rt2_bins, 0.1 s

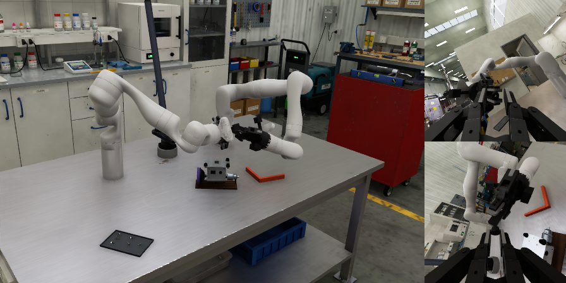R 466 -35 271, -44 87 -25, 49 0 -87, 15. L 464 34 265, -24 -87 43, -87 0 -50, 31. Camera 1560 -1043 804, -71 61 -36, 64 77 4

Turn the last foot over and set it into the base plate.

0 128 128 128 128 128 128 254 128 125 127 128 128 128 164
